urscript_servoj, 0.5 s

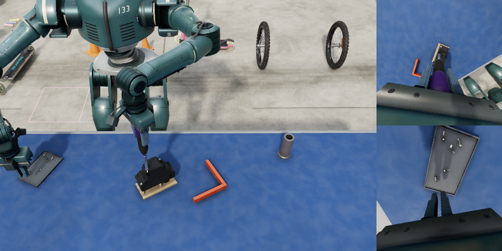R joints 59 46 -71 78 -110 82 -154, 516 -310 50, 0 0 -100, -7 100 0, 9. L joints 102 25 -95 70 -80 93 -7, 562 144 292, 1 1 -100, -79 -62 -1, 35. Torso joints 407. Base. Camera 1233 290 1035, -69 -1 -72, 0 100 -1
servoj([1.0235, 0.8035, -1.2330, 1.3558, -1.9216, 1.4288, -2.6922]) # right
rq_move(234) # right
servoj([1.7759, 0.4320, -1.6628, 1.2180, -1.3998, 1.6260, -0.1247]) # left
rq_move(173) # left
set_torso([0.407])
set_base([0.000, 0.000, 0.0000])

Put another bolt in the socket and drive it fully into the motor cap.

servoj([1.0232, 0.8043, -1.2329, 1.3568, -1.9216, 1.4285, -2.6920]) # right
rq_move(233) # right
servoj([1.7580, 0.4374, -1.6678, 1.2278, -1.4108, 1.6052, -0.1216]) # left
rq_move(255) # left
